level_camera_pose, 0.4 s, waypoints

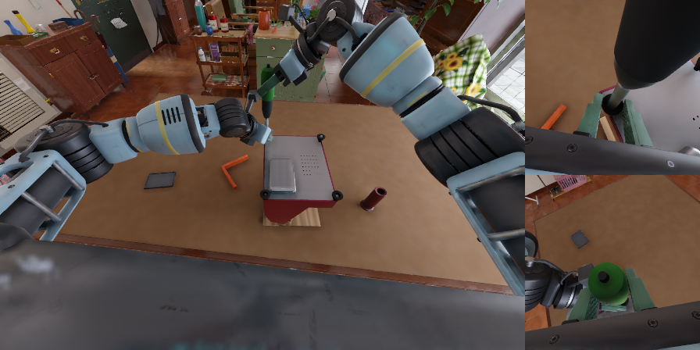R 7 234 483, -67 70 25, 36 1 93, 37. L 10 397 474, 41 72 56, 81 0 -59, 28. Base. Camera 606, 0 79 61, 100 0 0
R502558371433570525536501593037 L502599369541572556581500441028 B500500500

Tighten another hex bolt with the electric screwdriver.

R502561371433571525536501593027 L502599369541572556581500441025
